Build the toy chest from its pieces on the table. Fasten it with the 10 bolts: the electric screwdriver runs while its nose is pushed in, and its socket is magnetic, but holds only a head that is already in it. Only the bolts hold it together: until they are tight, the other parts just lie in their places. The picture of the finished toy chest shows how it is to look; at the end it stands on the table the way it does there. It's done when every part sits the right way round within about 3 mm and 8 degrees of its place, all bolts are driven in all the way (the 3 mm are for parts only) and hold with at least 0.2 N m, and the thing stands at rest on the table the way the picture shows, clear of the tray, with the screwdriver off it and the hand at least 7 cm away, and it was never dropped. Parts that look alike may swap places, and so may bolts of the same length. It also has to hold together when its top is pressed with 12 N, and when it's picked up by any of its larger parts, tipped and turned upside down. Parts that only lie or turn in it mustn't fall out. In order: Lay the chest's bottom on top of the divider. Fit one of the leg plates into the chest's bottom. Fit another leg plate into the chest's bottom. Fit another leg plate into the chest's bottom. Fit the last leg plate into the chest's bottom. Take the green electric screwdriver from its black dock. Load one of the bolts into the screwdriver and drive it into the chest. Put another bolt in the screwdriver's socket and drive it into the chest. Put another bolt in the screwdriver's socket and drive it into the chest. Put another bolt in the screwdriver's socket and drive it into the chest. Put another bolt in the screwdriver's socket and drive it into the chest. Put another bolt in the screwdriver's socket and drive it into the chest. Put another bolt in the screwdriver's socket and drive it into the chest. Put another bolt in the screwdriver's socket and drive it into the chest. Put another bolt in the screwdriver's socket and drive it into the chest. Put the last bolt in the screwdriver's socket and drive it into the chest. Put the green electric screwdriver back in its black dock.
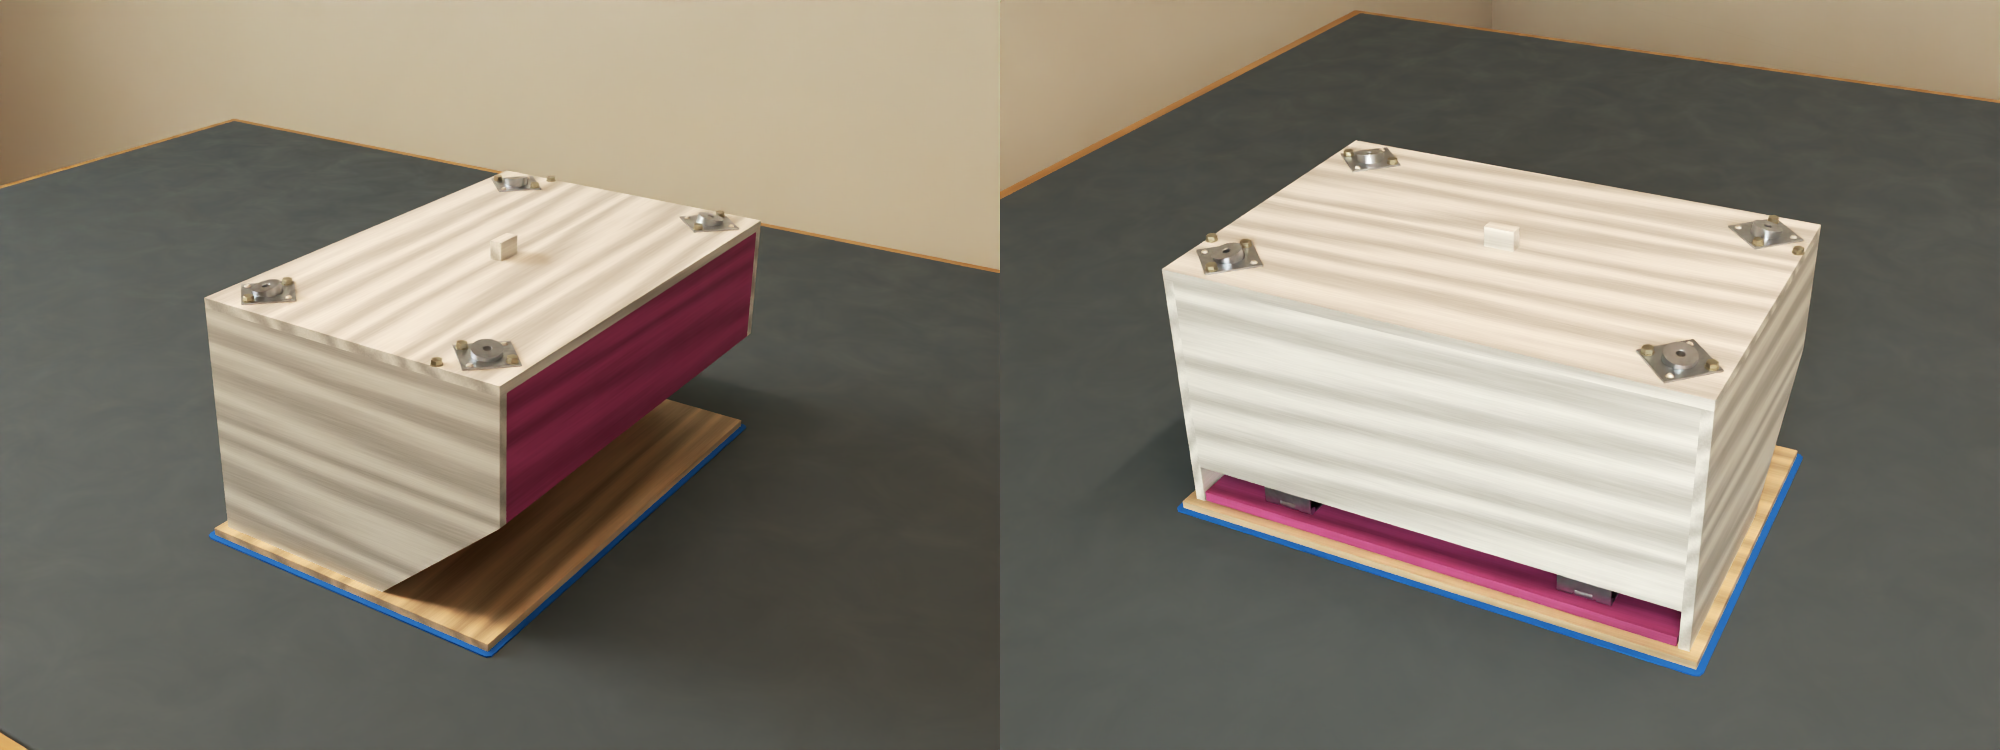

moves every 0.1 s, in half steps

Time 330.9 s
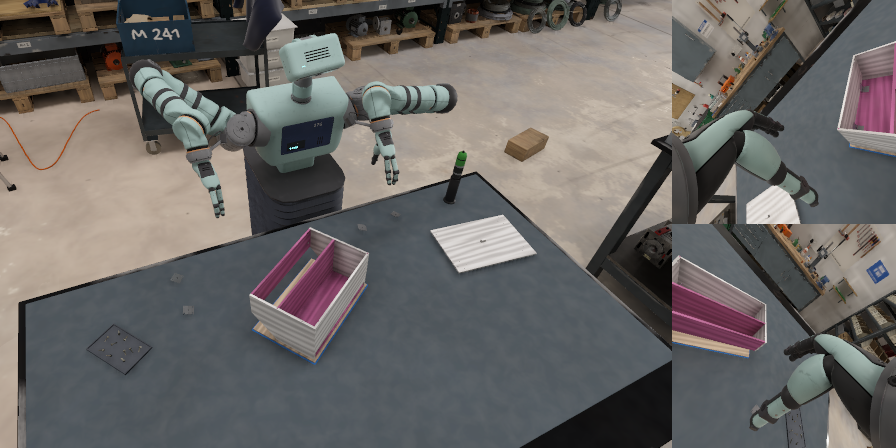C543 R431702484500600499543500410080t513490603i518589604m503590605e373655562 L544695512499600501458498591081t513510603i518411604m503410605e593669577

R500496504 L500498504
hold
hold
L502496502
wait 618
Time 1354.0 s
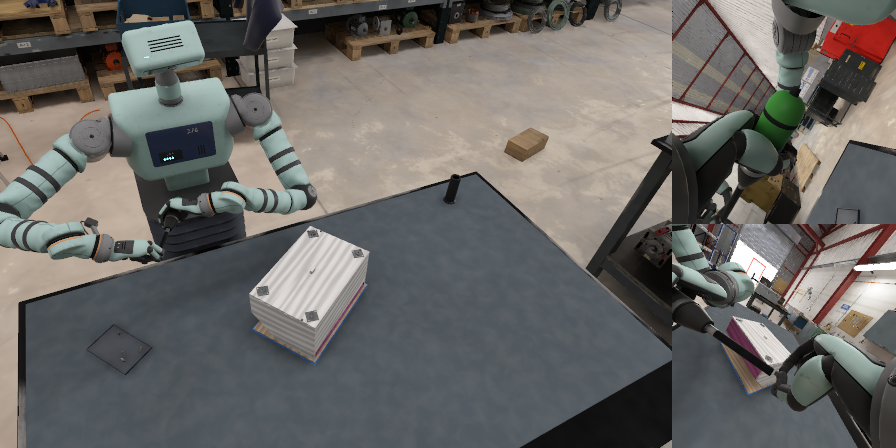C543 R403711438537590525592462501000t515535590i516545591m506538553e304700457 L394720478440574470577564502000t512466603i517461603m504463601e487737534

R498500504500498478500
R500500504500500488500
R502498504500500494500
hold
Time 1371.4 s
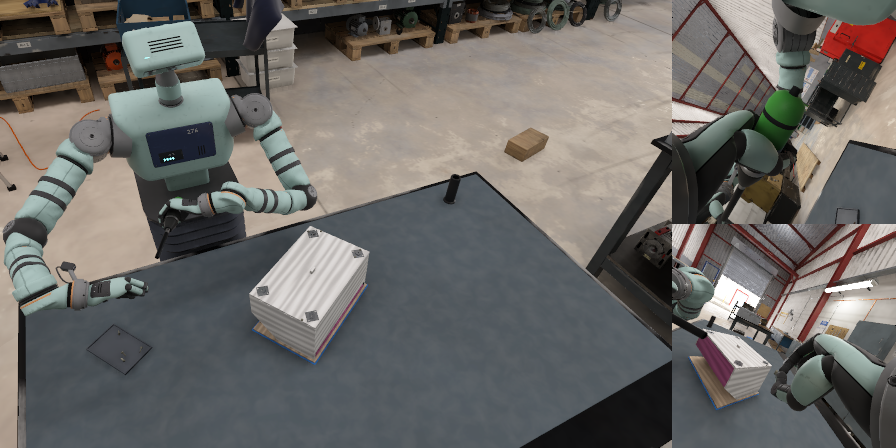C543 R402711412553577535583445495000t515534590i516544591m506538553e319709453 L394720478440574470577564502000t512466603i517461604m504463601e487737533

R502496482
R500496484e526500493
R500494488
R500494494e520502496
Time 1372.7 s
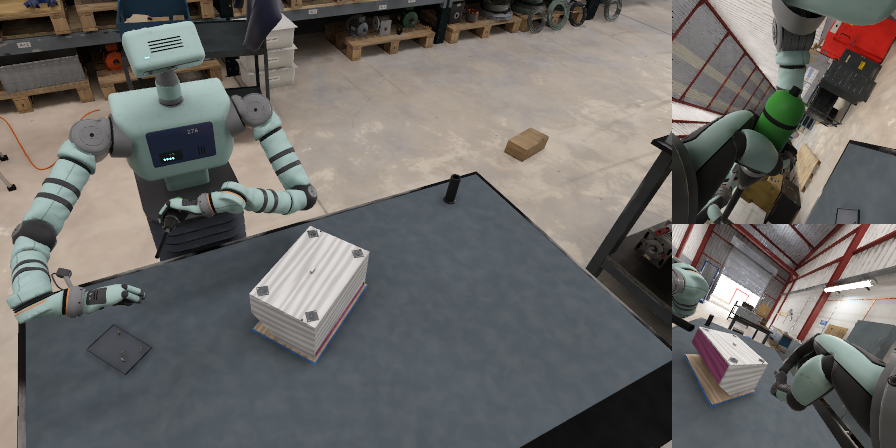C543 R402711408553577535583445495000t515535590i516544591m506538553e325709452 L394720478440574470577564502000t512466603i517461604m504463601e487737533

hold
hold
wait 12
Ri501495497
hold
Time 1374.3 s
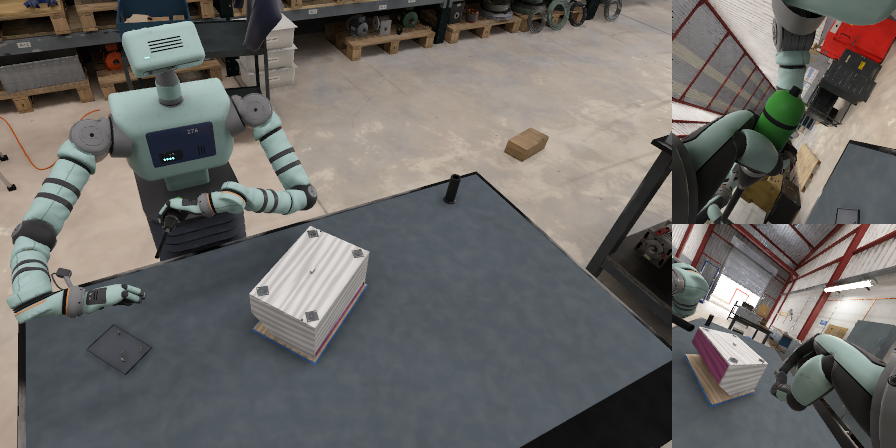C543 R402711408553577535583445495000t515535590i516544591m506538553e325709452 L394720478440574470577564502000t512466603i517461604m504463601e487737533

hold
hold
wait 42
Rt499506496
hold
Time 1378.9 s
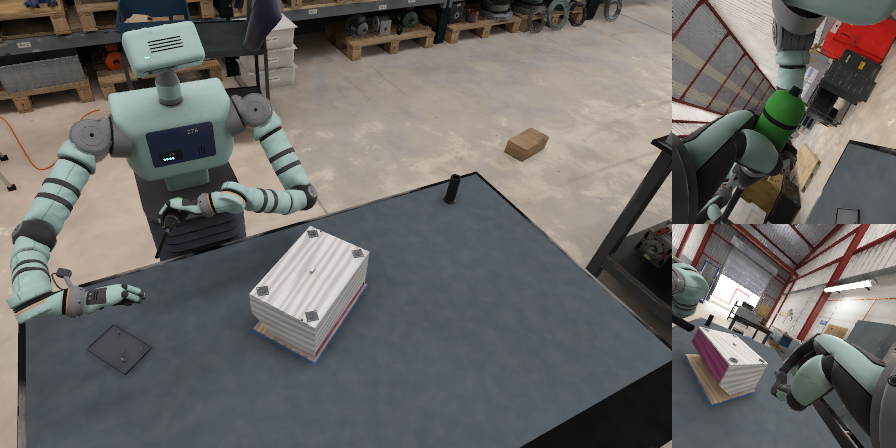C543 R402711408553577535583445495000t515535590i516544591m506538553e325709452 L394720478440574470577564502000t512466603i517461604m504463601e487737533

hold
hold
Rt501505497
Lt505481492
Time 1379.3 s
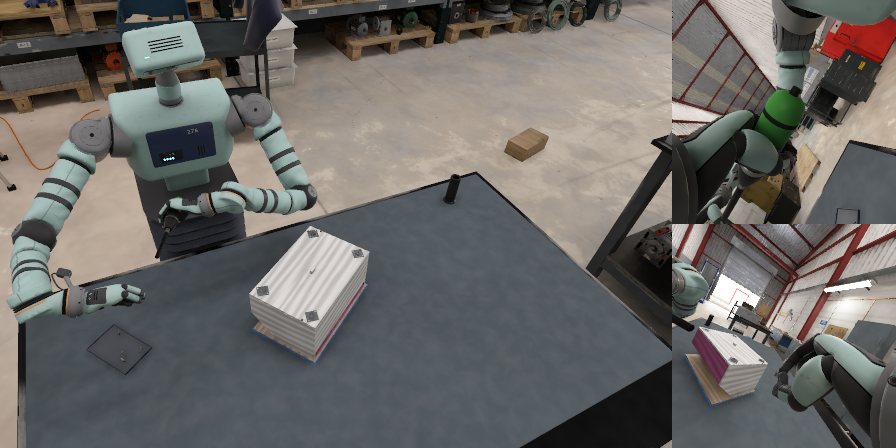C543 R402711408553577535583445495000t514535590i516545591m506538553e325709452 L394720478440574470577564502000t512466603i517461604m504463601e487737533

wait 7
Li498520488
hold
hold
hold
hold
hold
hold
Rt502505497
hold
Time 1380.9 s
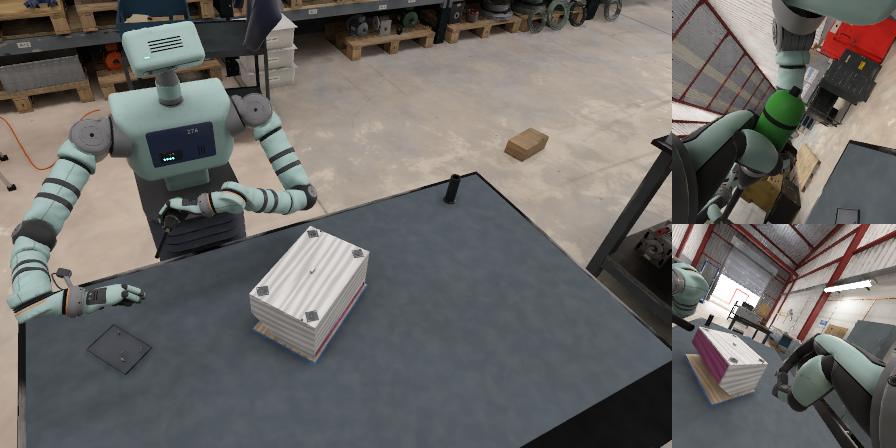C543 R402711408553577535583445495000t514535590i516545591m506538553e325709452 L394720478440574470577564502000t512466603i517461604m504463601e487737533

hold
hold
hold
hold
hold
hold
Lt506481492
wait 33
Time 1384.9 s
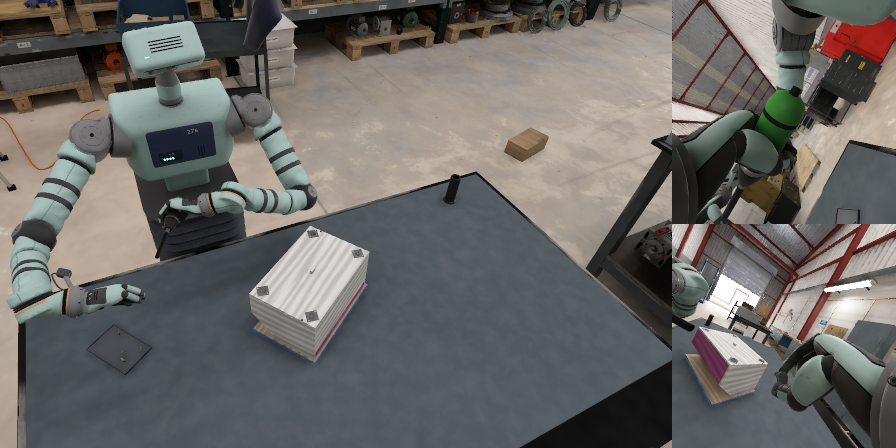C543 R402711408553577535583445495000t514535590i516545591m506538553e325709452 L394720478440574470577564502000t512466603i517461604m504463601e487737533

hold
Rt502505498
hold
hold
Rt501505497
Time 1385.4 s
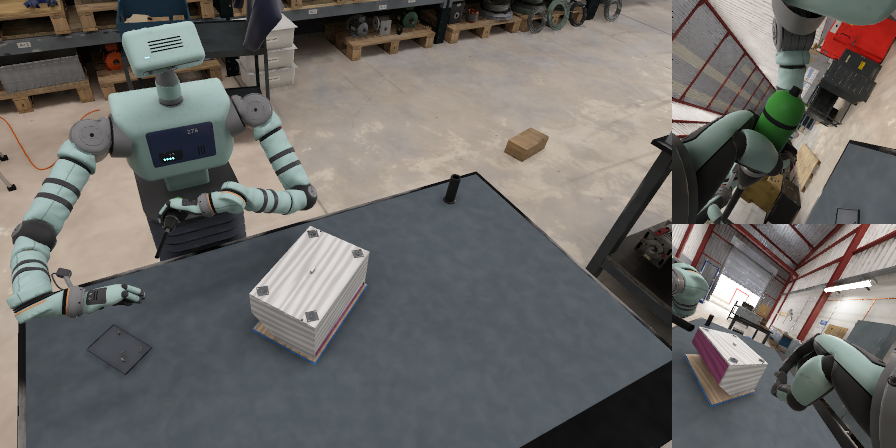C543 R402711408553577535583445495000t515535590i516544591m506538553e325709452 L394720478440574470577564502000t512466603i517461604m504463601e487737533

hold
hold
hold
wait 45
R500498508 L500494504500498494500
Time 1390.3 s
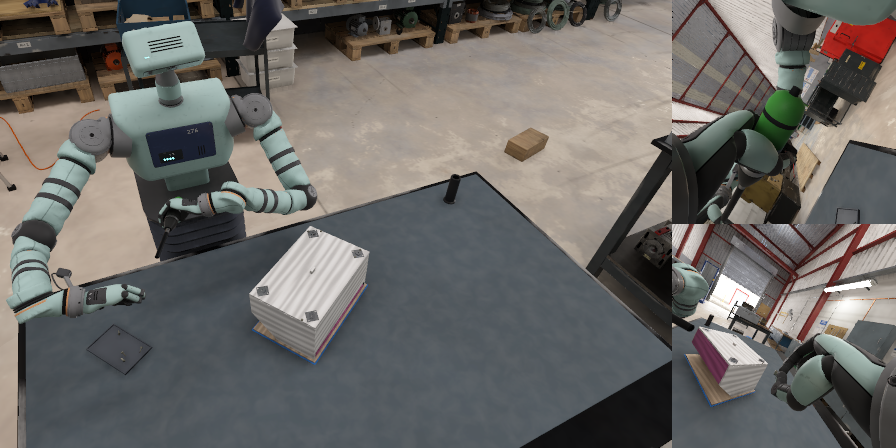C543 R402711408553577535583445495000t515535590i516544591m506538553e325709452 L394720478440574470577564502000t512466603i517461604m504463601e487737533

R500498516 L498494504500496488500
R501498526 L496494504500492484500
R501498530 L496492504502490482500
R501496532 L496492506502492484500
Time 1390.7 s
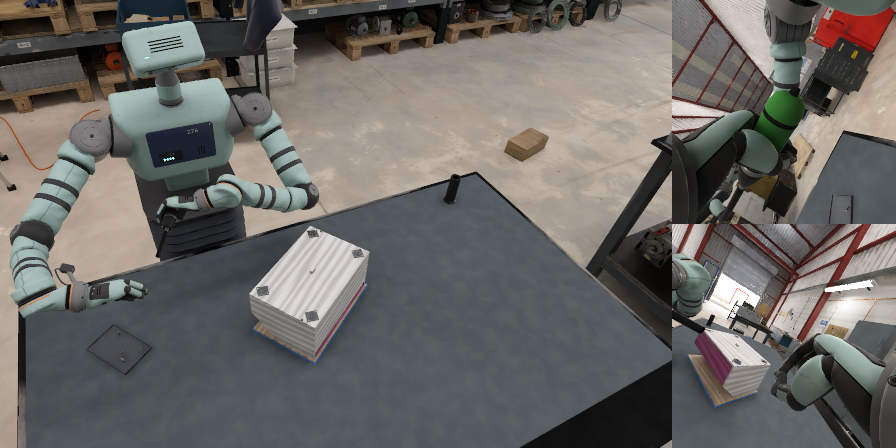C543 R402711412553577535583445495000t515535590i516544591m506538553e321712454 L394720478450580467583555506000t512466603i517461604m504463601e488732529

R503496534 L498494504500496488500
R505496534
R503496534
R503496534
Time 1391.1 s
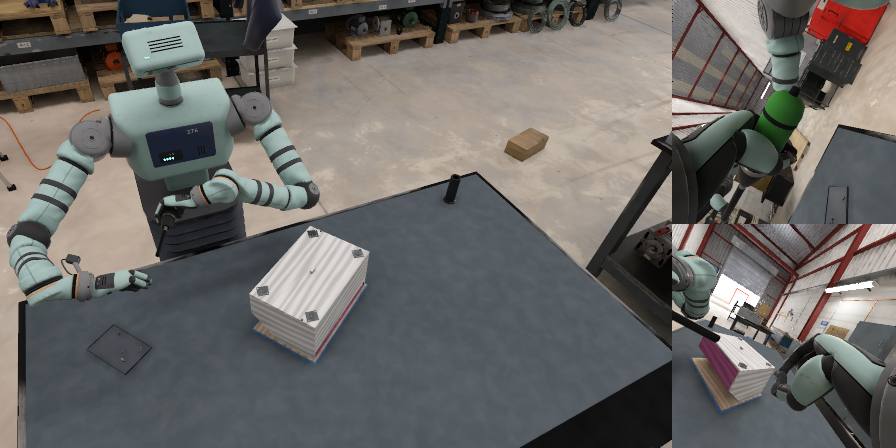C543 R403711419553577535583445495000t515535590i516544591m506538553e317714456 L394720478454583467586551508000t512466603i517461604m504463601e489730527

R503496534t500505497
R501496534
R501496534
R503496534
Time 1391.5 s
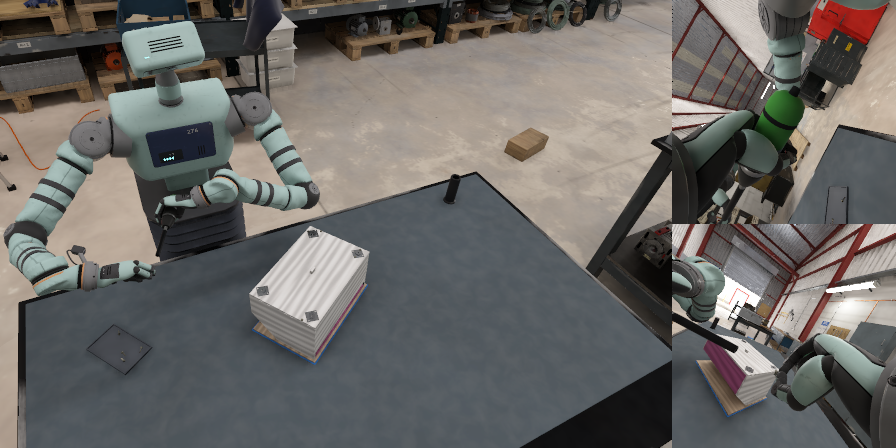C543 R403711426553577535583445495000t515535590i516544591m506538553e313716459 L394720478454582467586551508000t512466603i517461604m504463601e489730527

R503496534
R501498532
R501498532
R501498532
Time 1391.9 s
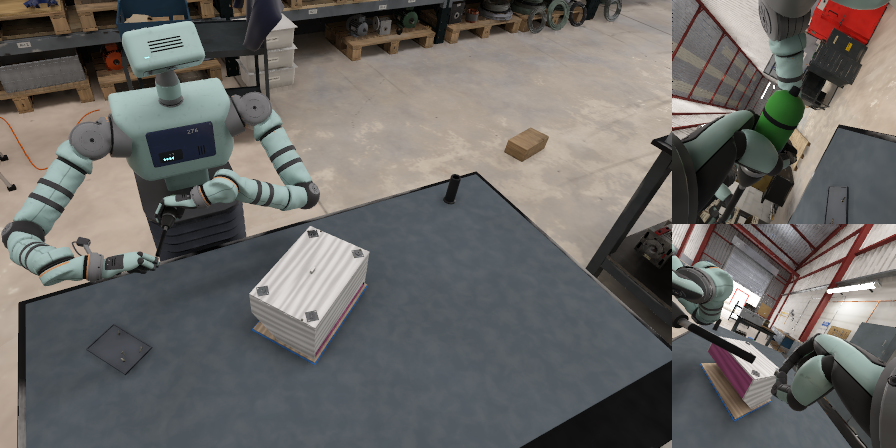C543 R403711432553577535583445495000t515535590i516544591m506538553e310718461 L394720478454582467586551508000t512466603i517461604m504463601e489730527

R501496528
R500496522
R502496516
R502498510
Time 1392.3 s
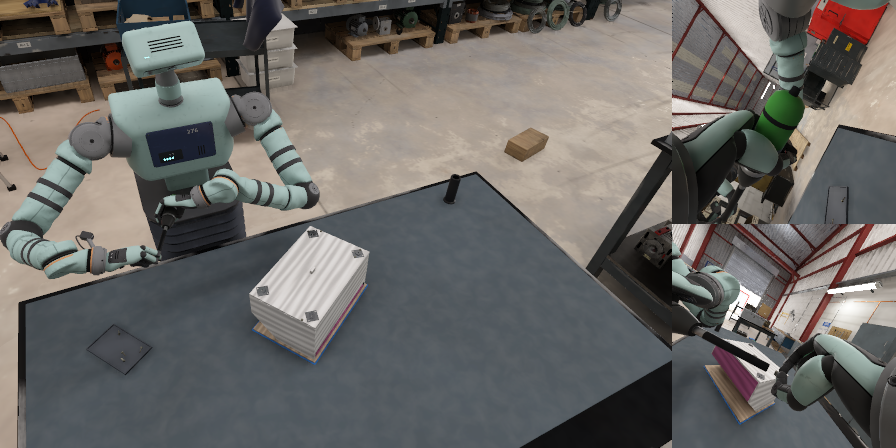C543 R403711437553577535583445495000t515535590i516544591m506538553e308719462 L394720478454582467586551508000t512466603i517461604m504463601e489730527

R500498508
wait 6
Ri501495497
hold
hold
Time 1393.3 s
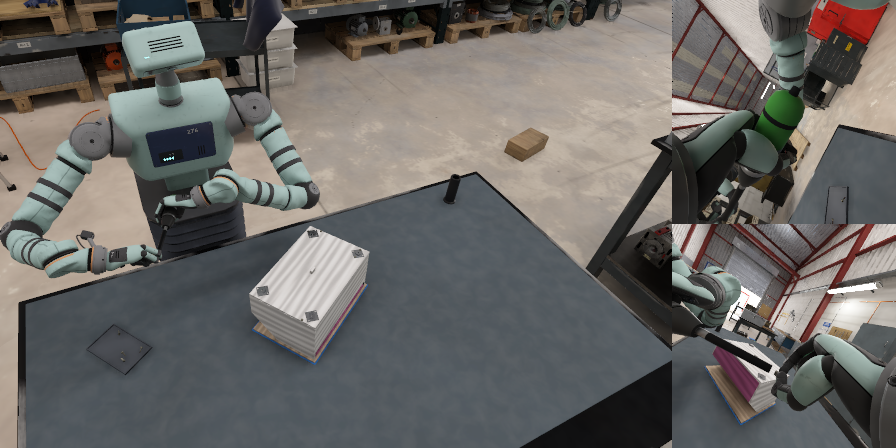C543 R403711437553577535583445495000t515535590i516544591m506538553e308719462 L394720478454582467586551508000t512466603i517461604m504463601e489730527

hold
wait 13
Rt500506496
hold
hold
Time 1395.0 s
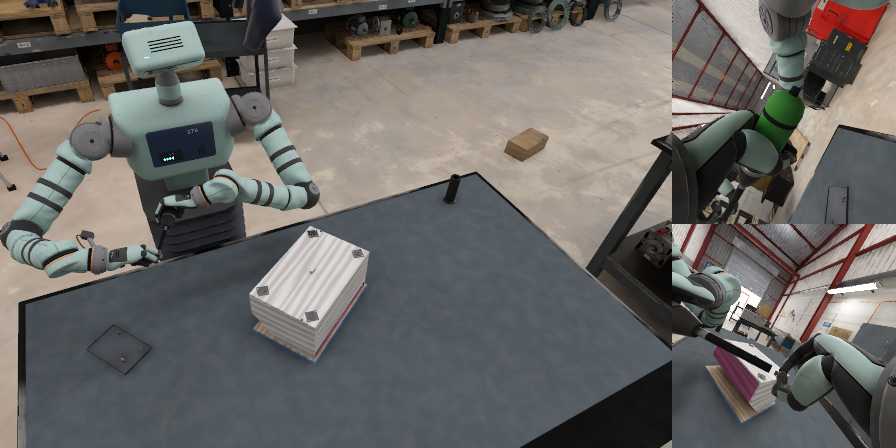C543 R403711437553577535583445495000t514535590i516545591m506538553e308719462 L394720478454582467586551508000t512466603i517461604m504463601e489730527

hold
Rt501505497
hold
hold
